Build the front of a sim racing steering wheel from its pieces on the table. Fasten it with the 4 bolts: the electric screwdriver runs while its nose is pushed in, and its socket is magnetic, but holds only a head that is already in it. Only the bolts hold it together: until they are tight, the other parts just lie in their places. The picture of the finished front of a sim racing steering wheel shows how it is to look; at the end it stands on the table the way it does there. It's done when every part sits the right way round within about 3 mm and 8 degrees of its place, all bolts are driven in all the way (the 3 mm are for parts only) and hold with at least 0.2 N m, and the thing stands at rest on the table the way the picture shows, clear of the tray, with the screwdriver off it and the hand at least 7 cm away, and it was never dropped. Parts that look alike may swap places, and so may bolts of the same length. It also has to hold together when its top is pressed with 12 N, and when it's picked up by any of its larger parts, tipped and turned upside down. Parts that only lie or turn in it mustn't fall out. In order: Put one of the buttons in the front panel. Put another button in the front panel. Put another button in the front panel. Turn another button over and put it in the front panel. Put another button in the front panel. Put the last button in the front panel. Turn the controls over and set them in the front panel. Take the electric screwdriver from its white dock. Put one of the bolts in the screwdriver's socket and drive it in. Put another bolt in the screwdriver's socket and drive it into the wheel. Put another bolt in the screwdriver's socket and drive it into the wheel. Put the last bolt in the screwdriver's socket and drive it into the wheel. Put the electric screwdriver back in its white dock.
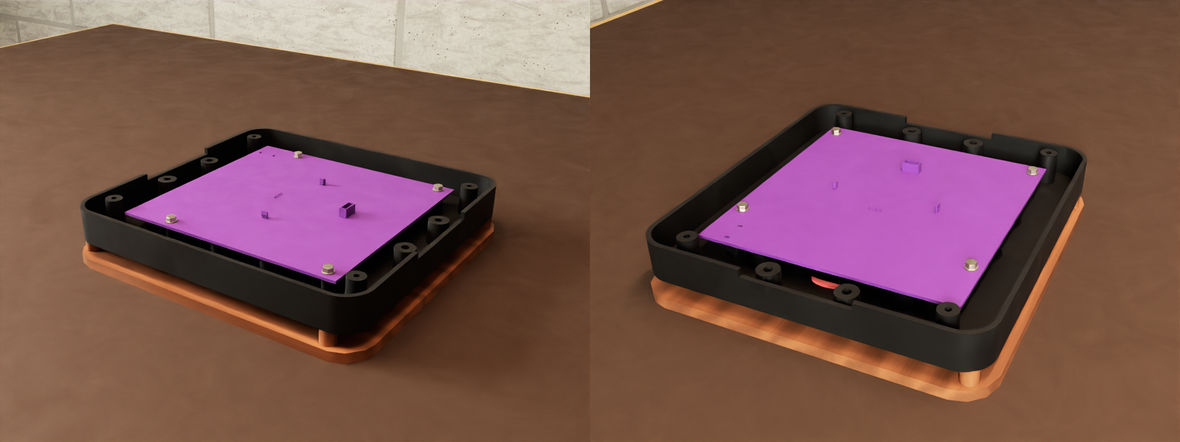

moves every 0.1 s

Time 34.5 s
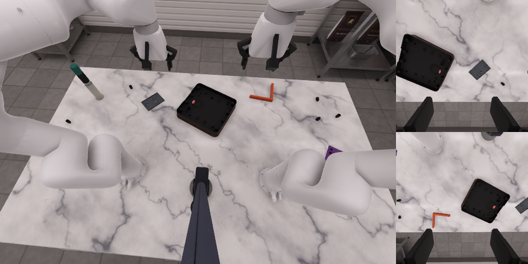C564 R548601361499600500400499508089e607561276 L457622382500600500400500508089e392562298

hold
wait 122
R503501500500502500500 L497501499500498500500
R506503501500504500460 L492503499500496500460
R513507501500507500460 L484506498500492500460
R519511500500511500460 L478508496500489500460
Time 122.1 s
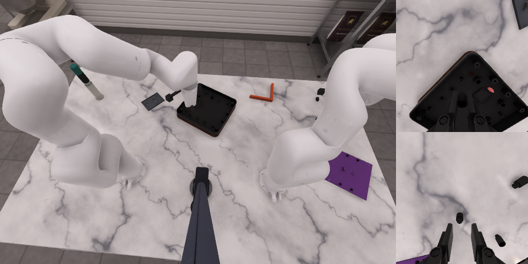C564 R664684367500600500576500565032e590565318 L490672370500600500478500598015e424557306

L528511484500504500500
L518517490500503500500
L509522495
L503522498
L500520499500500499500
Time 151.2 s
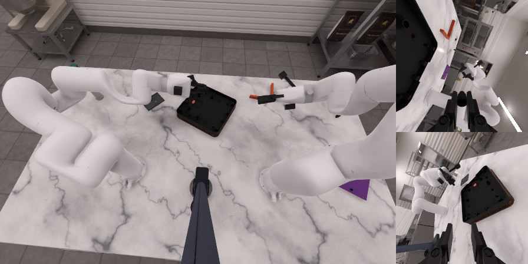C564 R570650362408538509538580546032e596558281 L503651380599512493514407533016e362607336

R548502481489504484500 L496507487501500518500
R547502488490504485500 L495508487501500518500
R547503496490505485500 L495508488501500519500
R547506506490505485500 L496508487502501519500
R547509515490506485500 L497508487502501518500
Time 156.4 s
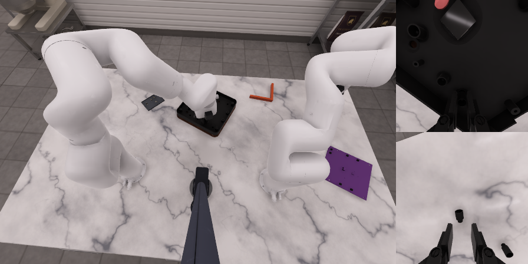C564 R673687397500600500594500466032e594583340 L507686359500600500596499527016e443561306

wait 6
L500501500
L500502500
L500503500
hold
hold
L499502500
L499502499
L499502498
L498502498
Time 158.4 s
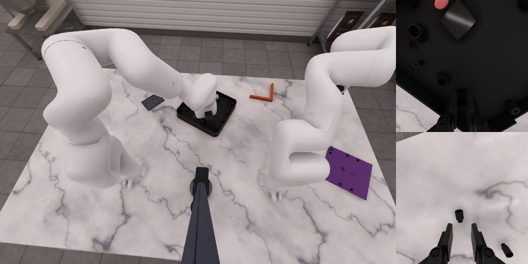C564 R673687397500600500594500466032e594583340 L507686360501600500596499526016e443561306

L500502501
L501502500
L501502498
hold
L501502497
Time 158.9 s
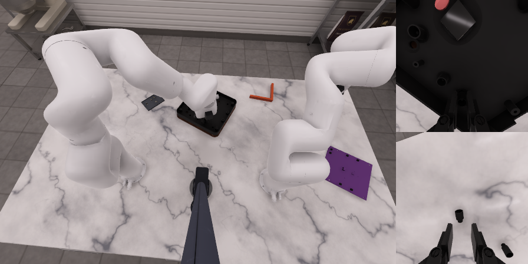C564 R673687397500600500594500466032e594583340 L507686360500600501596499527016e444561306

L501502496499500500500
L500502495
hold
L497502496
hold
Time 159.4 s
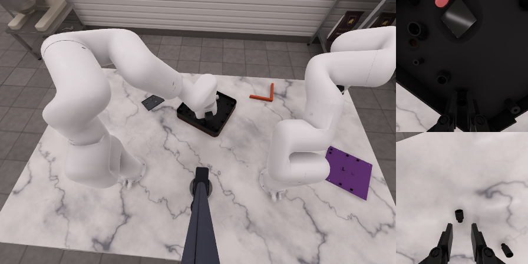C564 R673687397500600500594500466032e594583340 L507686359501600501596499527016e443561306

L497503498
L497503499
hold
L497503500
L497503501
L497503502
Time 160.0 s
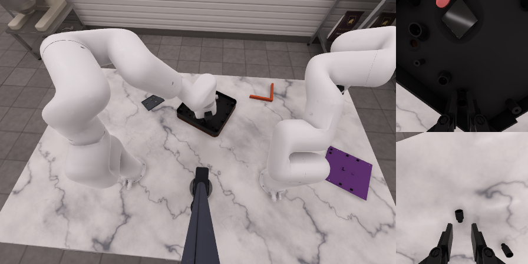C564 R673687397500600500594500466032e594583340 L506686359501600500596499527016e443561306

L498503502
L499503503
L500503502
L501502501
L499502500
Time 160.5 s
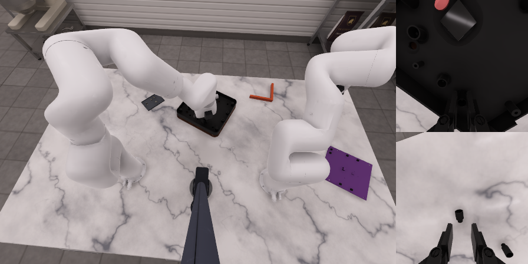C564 R673687397500600500594500466032e594583340 L507687360500600500596500527016e444561306

hold
L499501500
L499502500
hold
L499502500
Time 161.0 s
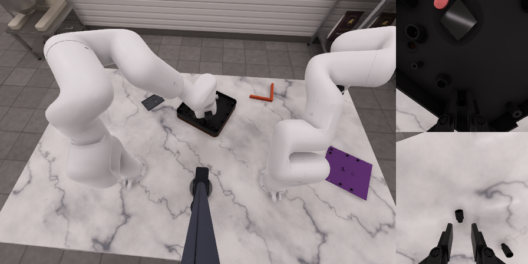C564 R673687397500600500594500466032e594583340 L507687360501600500596499527016e444561306

L500503500500500500500
L500503500
L500502500
L500502500
L500503500
hold
hold
L499502499
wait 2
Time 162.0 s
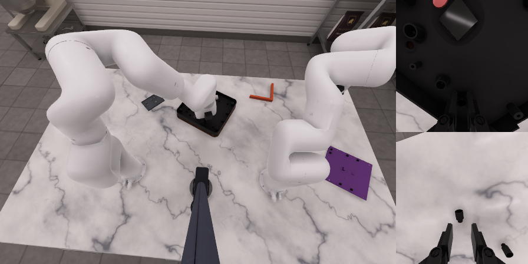C564 R673687397500600500594500466032e594583340 L507688360501600500596499527016e445562307

L500500500500500500500
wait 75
L500500500500500500514
R499502500500498500500 L500500500500500500504
R499504499500497500500
R498507499500495500500 L500498500
R499509499500495500500 L500494500
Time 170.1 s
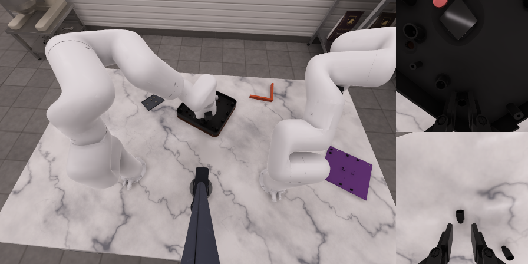C564 R673688397500600500595500469032e594584340 L507688360501600500596499527020e444562306

R498511499500495500500 L499487500
R499512498500495500500 L500480499
R500509499 L500472500
R500507500 L501464500500500500512
R499505501 L501457500
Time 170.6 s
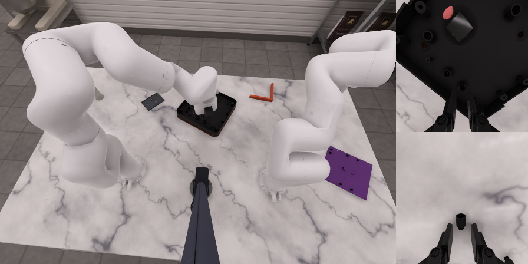C564 R672693397500600500597500476032e595585341 L506676360501600500596498527020e435559305

R499504500 L501456499
L500460500
R500500500500500500468 L500468500
L500477500
L500486501
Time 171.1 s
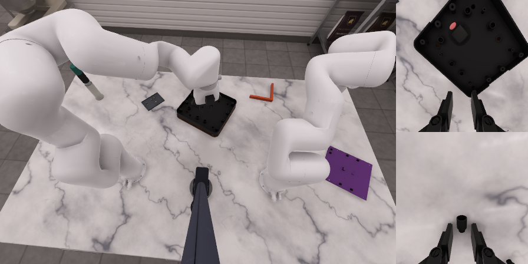C564 R672694397500600500597500476029e595586341 L507657359502600501596498527032e424557303

L499494501
L501498500
hold
hold
hold
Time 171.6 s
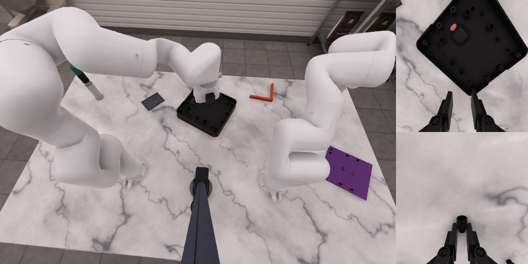C564 R672694397500600500597500476015e595586341 L507656360501600500596499527032e424557303

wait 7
R500498500
R500495500
R500488500
R500480500
R499472501
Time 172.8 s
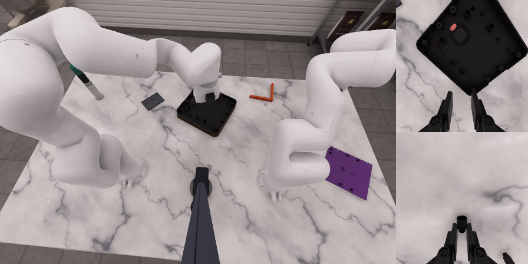C564 R672689397500600500597500476015e594583340 L507656360501600500596499527032e424557303

R496468500500498501500
R489471498500496503500
R479476498500494506500
R470482498501491508500e494487486
R461489497502489511500
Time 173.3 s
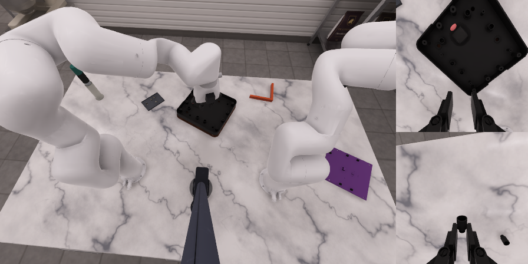C564 R665674396493600501599508485015e593573332 L508654359501600500596499527032e425555303

R456494496502487512500
R454495496503486513500
R455494497504486513500
R456493495505487513500
R454494495505487513500
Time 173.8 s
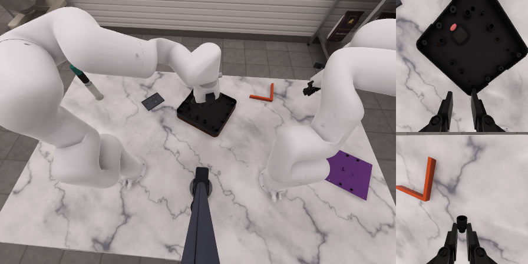C564 R640672394470595503595529510015e591568323 L507656360501600500596499527032e424557303

R455493496505487513500
R455494496506487513500
R456494495507487513500
R456494494508488513500
R455494494508489512500
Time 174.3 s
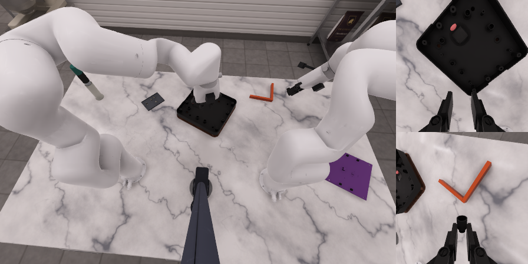C564 R619669392451587504583545534015e590564315 L507656360501600500596499527032e424557303

R454494494509489512500
R453494496509488513500
R455493496510489512500
R456493495510490512500
R455492495511490512500
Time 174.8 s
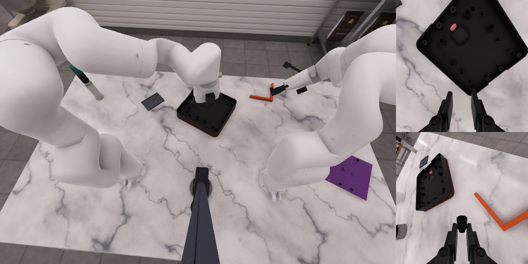C564 R592665389430572506560553559015e590561309 L507656360501600500596499527032e424557303

R455493496511491512500
R455492496512492512500 L500499501500501500500
R454493495512492512500 L500496502500503500500
R456493496512492512500 L501492505500505500500
R454493496513492513500 L502488509500509500500
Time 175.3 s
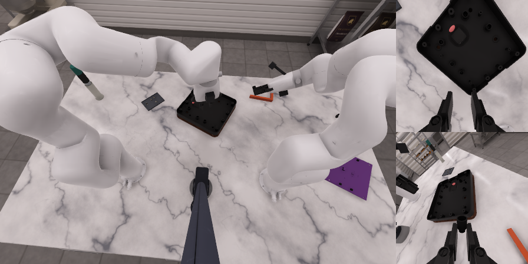C564 R571662387417556507540550577015e588560307 L507655360501600500597499524032e424557303

R456494496513494512500 L502485513500512500500
R456493496513494512500 L503481515500516501500
R456492496514495512500 L504478517500518501500
R456494496514495512500 L504477517500518500500
R456495496514496512500 L502477518500517500500
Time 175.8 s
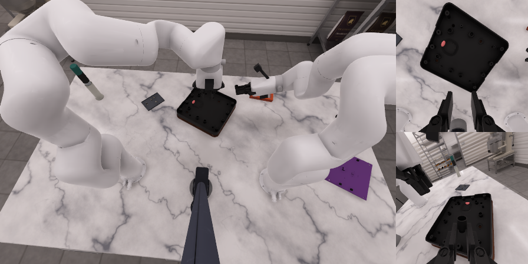C564 R545658385406533508519534592015e585561308 L508644368501600500600499495032e426557304

R455494495515496512500e489503509 L503477518500518500500
R455493495515498512500 L503478517500519501500
R455493496514498512500 L502478518500519501500
R459494497513499511500 L503481516500517500500
R463495497512499510500 L502487514500514500500
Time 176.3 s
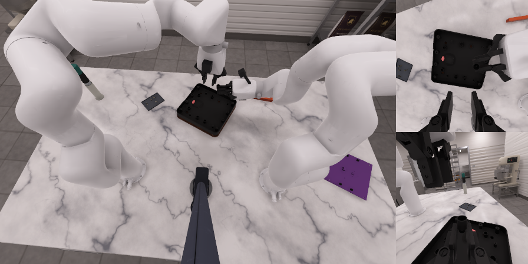C564 R523653382401510508509511599015e581561313 L511631377500600500592500462032e432556305

R471496497510500508500 L502495511500511500500
R481496498507500506500 L501505507500507500500
R489497498504500503500 L501513503500504500500
L500517502
R499500500 L500515501
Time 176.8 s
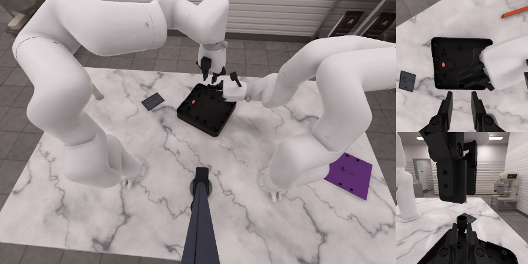C564 R512653381400500508508500600015e577565316 L510635381500600500587500451032e434559307

L499511501
L500507500
hold
L500502500
hold
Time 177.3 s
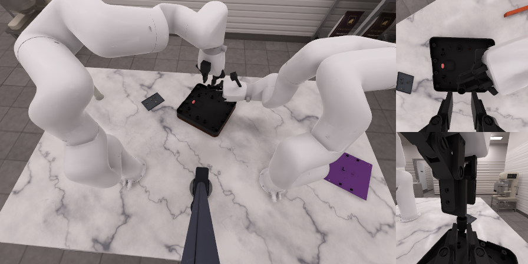C564 R512653381400500509509501600015e577565317 L510639381500600500587500451032e435559307

hold
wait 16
L500503500500500501500
L499507499
L499510499
L499511500500500501500
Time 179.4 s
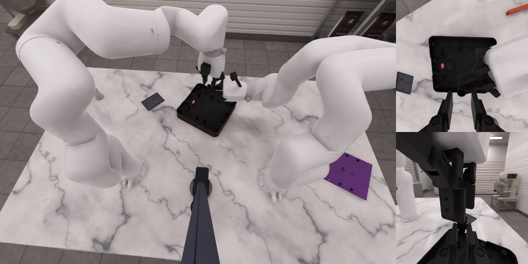C564 R512653381400500509509501600015e578565317 L510641381499600500587500451032e435559307

L500511501
L500511500
L500506501
L500503500
hold
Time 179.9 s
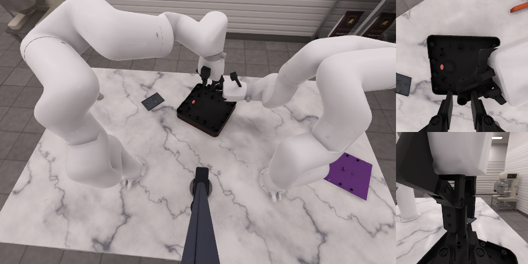C564 R512653381400500509509501600015e578565317 L510645381499600500587501451032e437559308

L500500500500500500468
hold
hold
hold
hold
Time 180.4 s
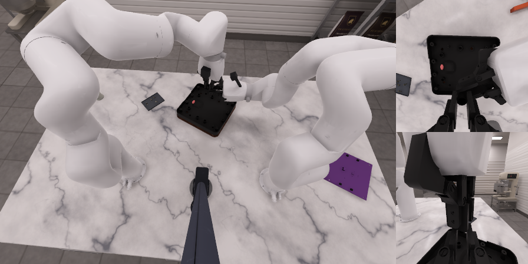C564 R512653381400500509509500600015e578565317 L510645381499600500587501451016e437559308

hold
hold
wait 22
R500500500500500500515
hold
hold
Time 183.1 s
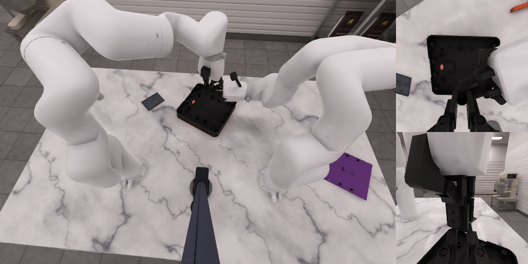C564 R512653381400500509509501600019e577565317 L510645381499600500587501451015e437559308

hold
hold
hold
hold
R502499500
R506499499
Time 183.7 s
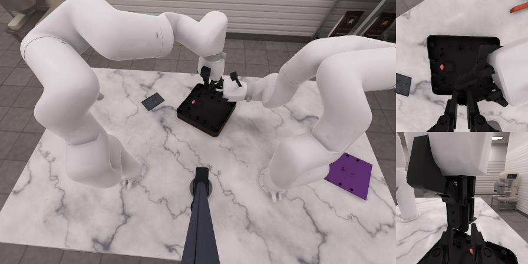C564 R512653381400500509509500600030e578565316 L510645381499600500587501451015e437559308

R513500499
R518501499
R527501499
R534501497500500499505
R542502497500500496500
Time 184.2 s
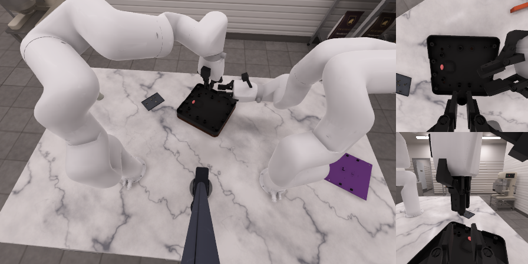C564 R526654380400502509509500600030e581564316 L510645381499600500587501451015e437559308

R546502497500499494500 L501500500
R550503497499499491500 L503503502
R552505496499500488496 L505508504
R553506496499500486500 L509515507e518505502
R552507497499499485500 L514521509
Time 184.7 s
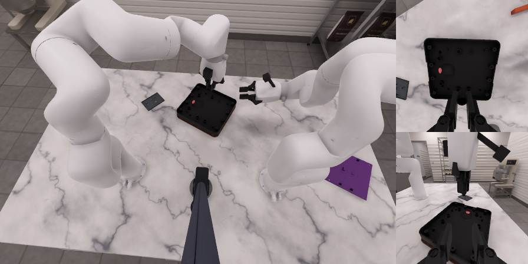C564 R553656378403521509510500600032e587561310 L513650383498600500587501451015e441561309

R551506499499499485500 L519529512
R552505500499499485500 L523534516
R553505499498499485500 L524538517500500499500
R550505498498499485500 L523537515
R552505498499500485500 L518538514
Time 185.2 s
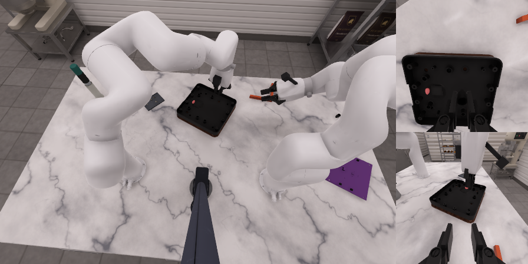C564 R577658377410544508509500600032e591560305 L523666391499600500587501451015e458570315

R552504499499500485500 L514538509
R552504499499499485500 L508532507501499498500
R552503498499499485500 L504526504
R553504497498500485500 L502519502
R554504497498500485500 L501515499
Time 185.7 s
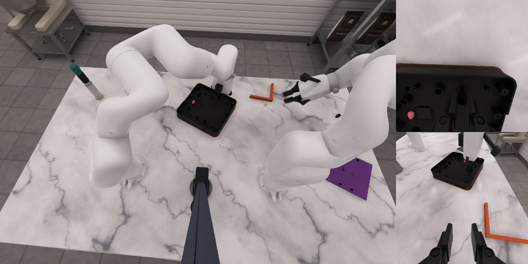C564 R608661376427568507509500600032e593560305 L528683393500600500587500451015e466577319

R553505497498499485500e502503509 L500509499
R555504497499500485500 L498505500500500500500
R553505497499500485500 L500502500
R551506497499500485500
R551505498498500485500
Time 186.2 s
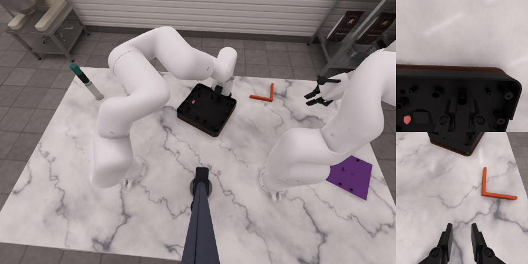C564 R636663374447585505509499600032e595562309 L528685393500600500587500451015e466578320

R551504497498500485500
R551504497499500485500
R552506496499500485500
R552506497499500485500e503508516
R552506499499500485500
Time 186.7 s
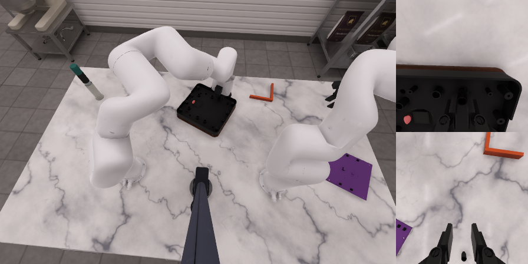C564 R663666372471596503509500600032e598565315 L528685393500600500587500451015e466578320

R552505500499500485500
R552505498499500485500
R549508498499499486500
R543510498499500487500
R532517499499500490500
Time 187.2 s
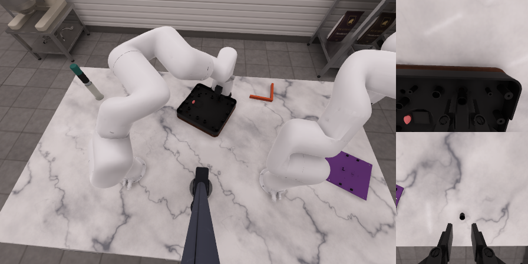C564 R688670371495600501508500600032e602571323 L528685393500600500587500451015e466578320

R521523500500500493500
R511529499
R503530499e503511512
R499525500500500499500
R499521500
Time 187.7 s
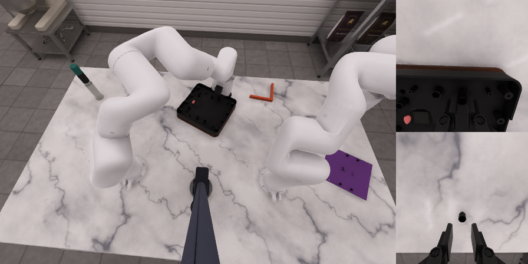C564 R694681371500600500508500600032e606575330 L529683393500600500587500451015e467576320

R501511500
R500507500
hold
hold
hold
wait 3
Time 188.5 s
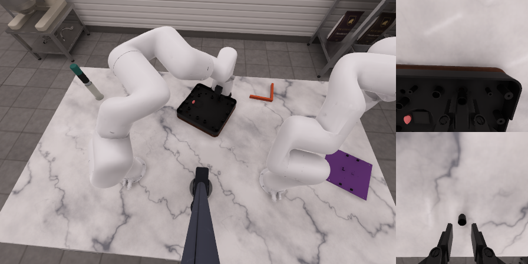C564 R693686371500600500508500600032e606578331 L528685394500600500587500451015e466578320

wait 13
L500501500
L499502500
L499503500
L499504501
L500505500
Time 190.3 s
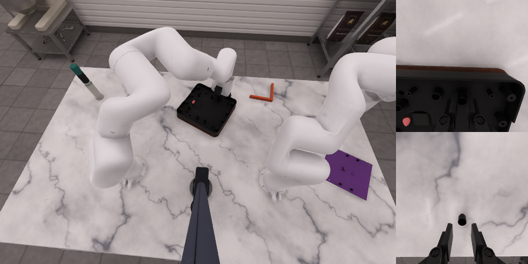C564 R693686371500600500508500600032e606578331 L527686394500600500587500451015e467578320

L500506500
L500505499
L500500499
hold
hold
